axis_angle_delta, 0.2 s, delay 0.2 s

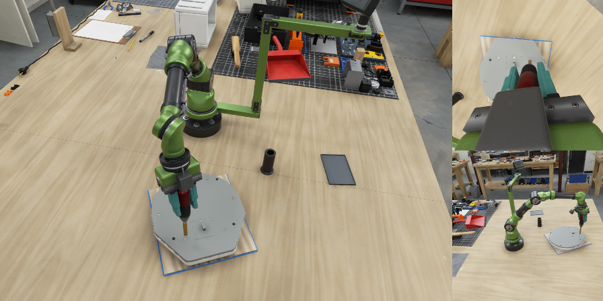R 560 95 217, 19 17 -97, 67 -74 0, 35. Camera 1027 251 896, -71 -10 -70, -18 98 5

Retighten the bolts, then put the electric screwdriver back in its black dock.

position: -0.2 -0.1 -0.9; gripper: 2.7
